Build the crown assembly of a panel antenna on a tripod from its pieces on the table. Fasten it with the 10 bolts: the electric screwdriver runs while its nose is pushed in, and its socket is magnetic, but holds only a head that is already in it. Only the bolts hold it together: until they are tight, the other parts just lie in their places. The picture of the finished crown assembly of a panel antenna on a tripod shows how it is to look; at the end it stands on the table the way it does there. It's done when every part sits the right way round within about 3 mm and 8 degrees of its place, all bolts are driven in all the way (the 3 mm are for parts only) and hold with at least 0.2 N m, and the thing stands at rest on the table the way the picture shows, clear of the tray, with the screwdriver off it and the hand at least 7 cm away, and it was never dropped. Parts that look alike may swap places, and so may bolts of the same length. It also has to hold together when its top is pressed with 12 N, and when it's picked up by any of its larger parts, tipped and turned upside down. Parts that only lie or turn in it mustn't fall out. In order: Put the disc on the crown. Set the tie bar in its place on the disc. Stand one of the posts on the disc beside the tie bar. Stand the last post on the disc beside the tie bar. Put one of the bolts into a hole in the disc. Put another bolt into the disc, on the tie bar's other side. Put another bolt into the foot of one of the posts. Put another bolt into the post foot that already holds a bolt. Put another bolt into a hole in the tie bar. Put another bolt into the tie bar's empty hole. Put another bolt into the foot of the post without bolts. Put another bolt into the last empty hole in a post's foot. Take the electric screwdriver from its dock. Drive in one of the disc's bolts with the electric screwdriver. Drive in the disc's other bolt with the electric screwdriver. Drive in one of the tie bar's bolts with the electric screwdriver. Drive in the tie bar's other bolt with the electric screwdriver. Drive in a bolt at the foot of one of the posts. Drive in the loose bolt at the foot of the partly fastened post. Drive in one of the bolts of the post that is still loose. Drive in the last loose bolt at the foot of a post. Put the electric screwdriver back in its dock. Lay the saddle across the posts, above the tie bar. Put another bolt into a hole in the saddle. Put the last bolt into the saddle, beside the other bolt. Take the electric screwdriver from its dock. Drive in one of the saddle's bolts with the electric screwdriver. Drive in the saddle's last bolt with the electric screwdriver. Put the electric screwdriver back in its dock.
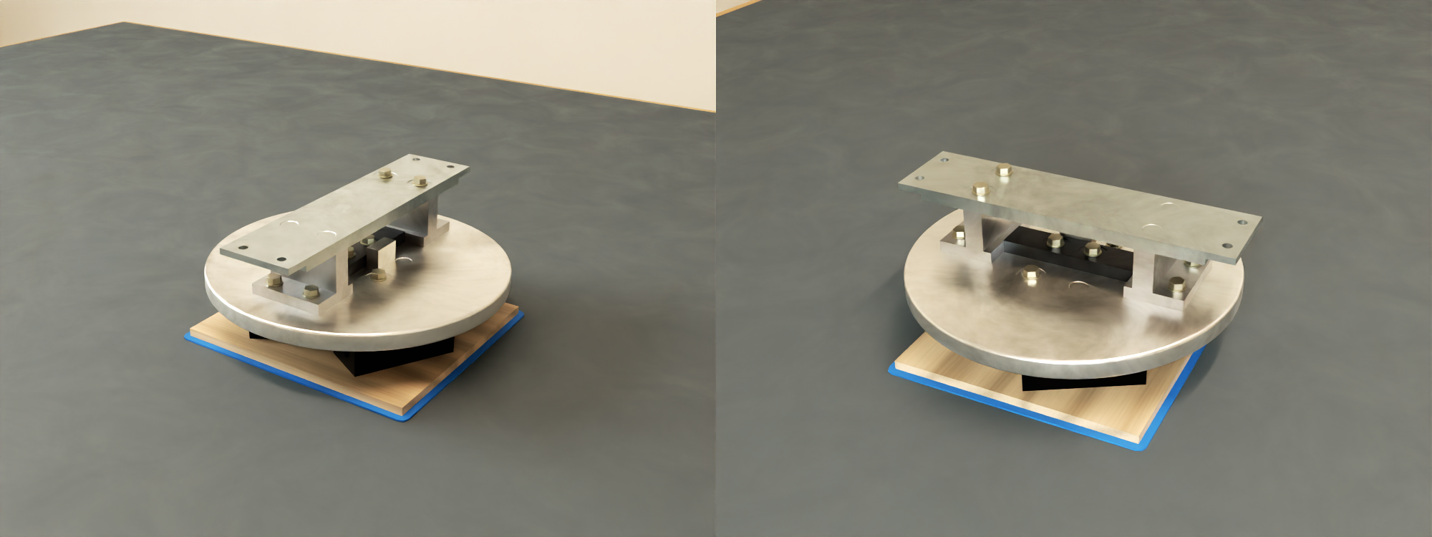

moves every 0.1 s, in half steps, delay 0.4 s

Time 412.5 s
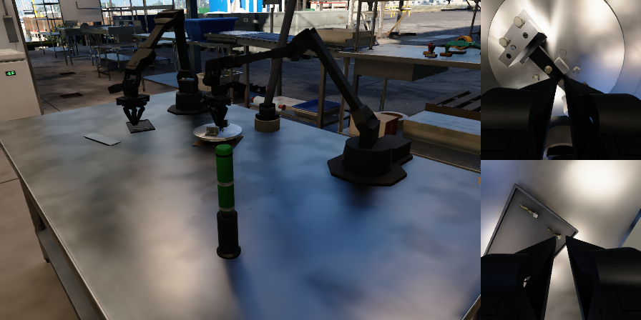C524 R393602577491599492461490408012 L478594545503600497455504589008

R495478489497454507500
R496478491497456505500
R496478491499454504500
R496478491499456504500
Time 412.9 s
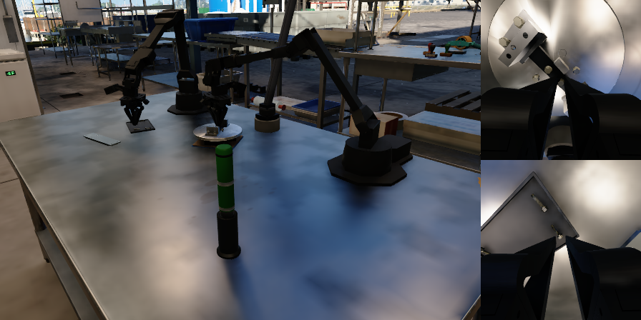C524 R393601578492599493488492401012 L478594545503600497455504589008

R494484493499456504500
R497492495501456504500
R497494495501454504500
R497494495501454504500
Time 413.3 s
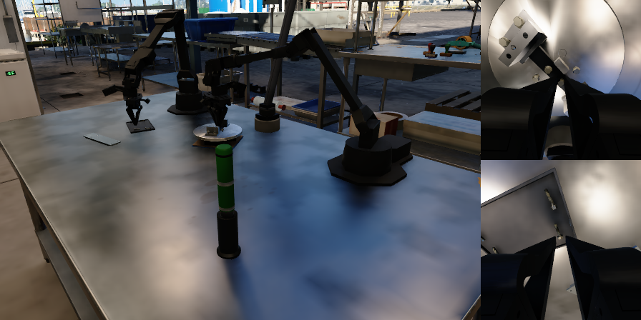C524 R393601578493599493516494401012 L478594545503600497455504589008

R497494495502454501500
R497494497502454501500
R497492495500456502500
R496490493501456504500
